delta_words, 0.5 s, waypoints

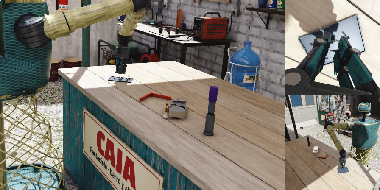R -108 578 2325, -5 100 -5, -70 0 71, 17. Base. Camera 643, 2 30 95, 100 -6 0

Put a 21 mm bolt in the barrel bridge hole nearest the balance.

R right 2 up 2 tipaway 9 ccw 18 tipright 7 close 1
